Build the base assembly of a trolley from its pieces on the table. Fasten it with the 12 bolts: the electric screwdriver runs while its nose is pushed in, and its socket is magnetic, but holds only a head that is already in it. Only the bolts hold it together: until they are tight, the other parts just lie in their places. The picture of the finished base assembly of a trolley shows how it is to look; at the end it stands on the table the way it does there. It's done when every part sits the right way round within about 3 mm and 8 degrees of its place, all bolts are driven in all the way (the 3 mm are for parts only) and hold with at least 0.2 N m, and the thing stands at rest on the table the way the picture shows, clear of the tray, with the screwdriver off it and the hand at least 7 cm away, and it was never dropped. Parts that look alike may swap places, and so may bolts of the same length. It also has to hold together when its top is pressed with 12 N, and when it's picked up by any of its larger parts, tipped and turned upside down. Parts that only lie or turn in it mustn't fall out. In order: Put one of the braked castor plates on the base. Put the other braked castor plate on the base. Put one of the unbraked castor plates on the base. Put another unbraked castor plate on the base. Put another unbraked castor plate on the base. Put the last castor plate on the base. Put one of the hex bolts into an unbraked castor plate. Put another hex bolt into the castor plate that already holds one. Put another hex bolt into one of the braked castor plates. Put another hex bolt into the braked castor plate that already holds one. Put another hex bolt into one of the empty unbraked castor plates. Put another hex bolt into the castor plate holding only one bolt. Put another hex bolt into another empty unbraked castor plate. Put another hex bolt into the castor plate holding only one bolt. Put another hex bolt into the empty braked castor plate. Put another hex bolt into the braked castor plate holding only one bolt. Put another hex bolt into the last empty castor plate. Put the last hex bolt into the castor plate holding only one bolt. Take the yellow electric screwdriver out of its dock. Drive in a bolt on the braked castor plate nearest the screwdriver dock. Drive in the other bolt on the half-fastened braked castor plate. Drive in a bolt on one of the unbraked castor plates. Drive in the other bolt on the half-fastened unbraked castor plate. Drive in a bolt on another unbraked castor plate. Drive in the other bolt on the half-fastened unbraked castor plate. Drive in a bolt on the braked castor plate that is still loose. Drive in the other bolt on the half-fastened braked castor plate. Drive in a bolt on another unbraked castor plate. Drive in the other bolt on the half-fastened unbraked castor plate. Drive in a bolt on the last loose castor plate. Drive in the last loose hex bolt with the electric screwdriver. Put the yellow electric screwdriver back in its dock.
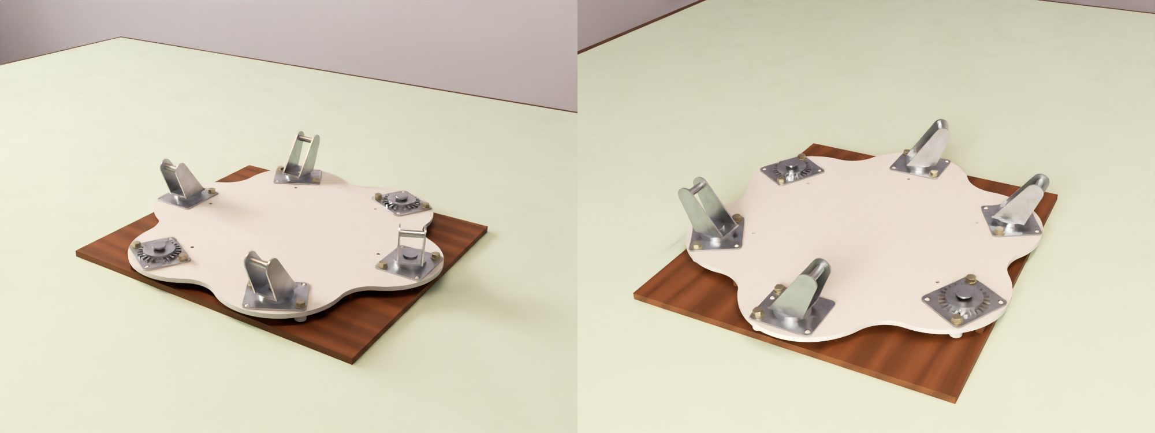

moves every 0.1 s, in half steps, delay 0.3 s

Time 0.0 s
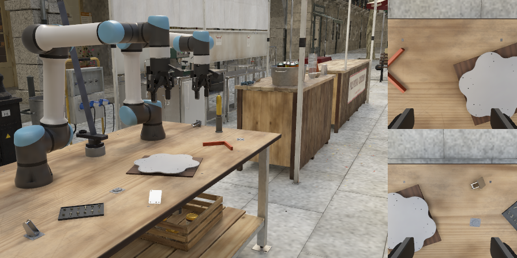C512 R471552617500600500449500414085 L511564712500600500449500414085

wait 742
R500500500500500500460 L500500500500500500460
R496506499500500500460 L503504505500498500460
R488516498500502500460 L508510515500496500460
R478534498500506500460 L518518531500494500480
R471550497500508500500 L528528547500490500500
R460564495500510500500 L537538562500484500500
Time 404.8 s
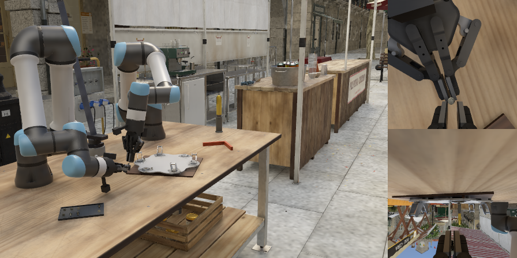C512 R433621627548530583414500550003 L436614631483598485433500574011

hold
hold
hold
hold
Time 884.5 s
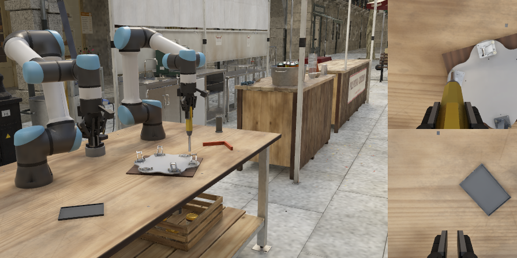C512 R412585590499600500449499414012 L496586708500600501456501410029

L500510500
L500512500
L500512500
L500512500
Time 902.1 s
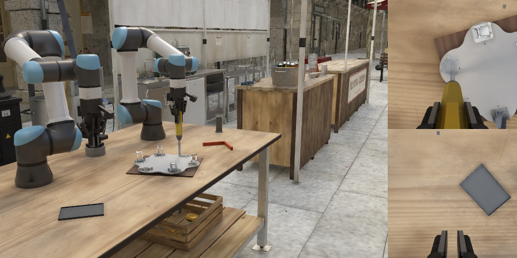C512 R412585590499600500449499414012 L483590709500600501456501410029

L500510500
hold
hold
hold
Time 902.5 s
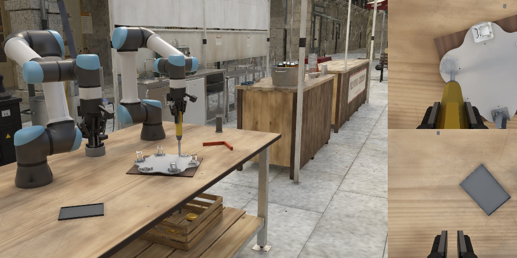C512 R412585590499600500449499414012 L483591709501600502456502410029

hold
L499510502
hold
hold
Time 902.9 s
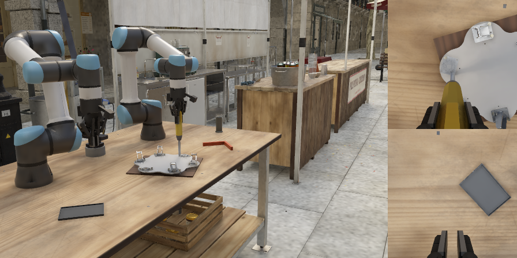C512 R412585590499600500449499414012 L483591709500600502456502410029

hold
hold
hold
hold
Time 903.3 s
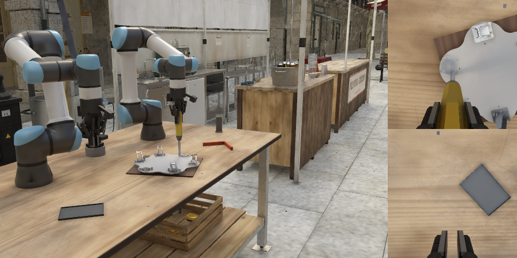C512 R412585590499600500449499414012 L483591709501600502456502410029

L500508500
hold
hold
hold
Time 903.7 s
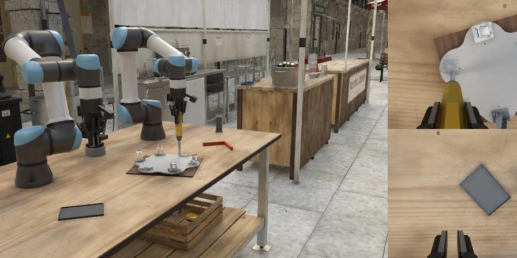C512 R412585590499600500449499414012 L483591709501600502456502410029

hold
hold
hold
hold
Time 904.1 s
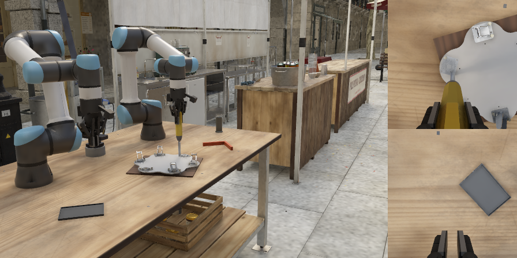C512 R412585590499600500449499414012 L483591709500600502456502410029

hold
hold
hold
hold
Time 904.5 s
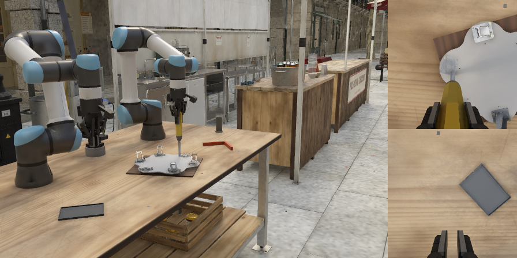C512 R412585590499600500449499414012 L483591709500600502456502410029

hold
hold
hold
hold
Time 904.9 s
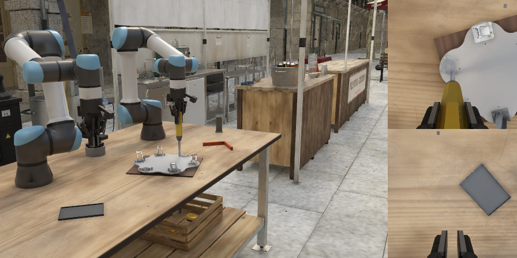C512 R412585590499600500449499414012 L483591709500600502456502410029

hold
hold
hold
hold
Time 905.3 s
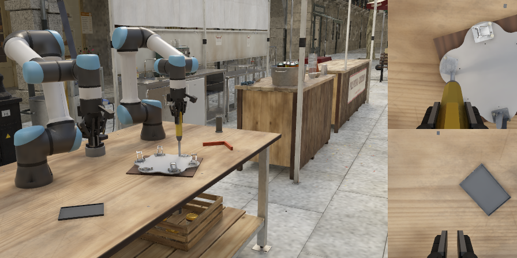C512 R412585590499600500449499414012 L483591709500600502456502410029

hold
L500504500
L499500502
L497490500
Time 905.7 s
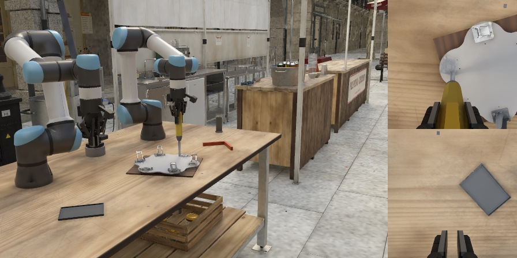C512 R412585590499600500449499414012 L483591709500600502456502410029

L497480500
L494464501
L490450502
L475450505
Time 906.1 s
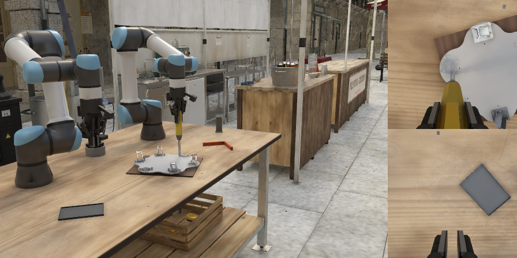C512 R412585590499600500449499414012 L483590709501600501456502410029

L458456507
L443470510
L436484512
L443496510
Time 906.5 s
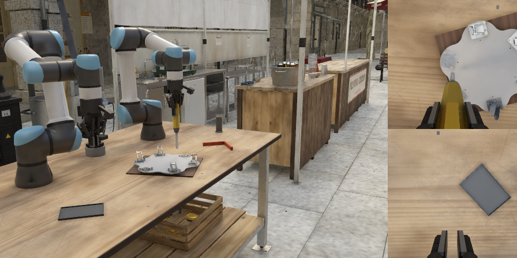C512 R412585590499600500449499414012 L479580710501600501456501410029

L458504507
L475506505
L489506504
hold
